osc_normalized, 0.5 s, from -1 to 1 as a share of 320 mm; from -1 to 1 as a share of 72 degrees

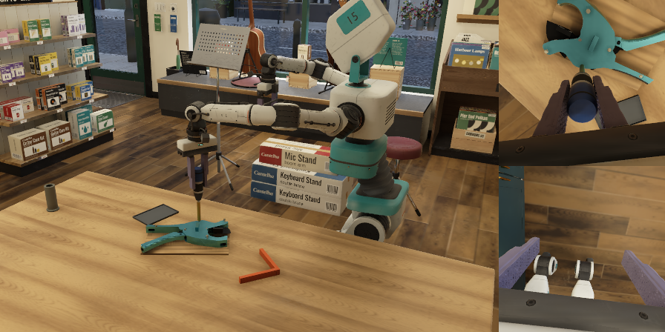R 485 -64 253, 0 0 -100, -1 -100 0, 128. L 451 567 181, 0 0 -100, 50 87 0, 35. Base. Camera -398 1856 868, 42 -83 -37, -89 -46 1

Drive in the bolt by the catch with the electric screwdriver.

[0.000, 0.000, 0.000, 0.000, 0.000, 0.000, -1.00, 0.000, 0.000, -0.005, 0.000, 0.000, 0.000, 0.61, 0.000, 0.000, 0.000]
